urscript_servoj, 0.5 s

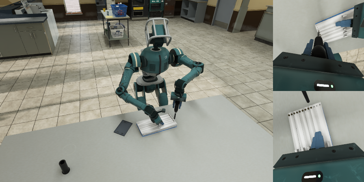R joints 55 33 -60 73 -88 71 -63, 539 -117 44, 0 59 -81, 100 0 0, 0. L joints 96 7 -96 67 -83 88 30, 527 -4 183, 0 0 -100, -50 -87 0, 35. Torso joints 355. Base. Camera 1366 -572 999, -79 23 -57, 28 96 0
servoj([0.9638, 0.5806, -1.0499, 1.2789, -1.5368, 1.2434, -1.0999]) # right
rq_move(255) # right
servoj([1.6772, 0.1155, -1.6733, 1.1694, -1.4402, 1.5312, 0.5184]) # left
rq_move(175) # left
set_torso([0.355])
set_base([0.000, 0.000, 0.0000])

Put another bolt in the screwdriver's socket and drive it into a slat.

servoj([0.9952, 0.6763, -1.0603, 1.4001, -1.5519, 1.3010, -0.6238]) # right
rq_move(234) # right
servoj([1.7878, 0.2024, -1.6090, 1.2938, -1.3688, 1.6359, 0.5665]) # left
rq_move(255) # left
set_base([0.000, 0.000, 0.0002])
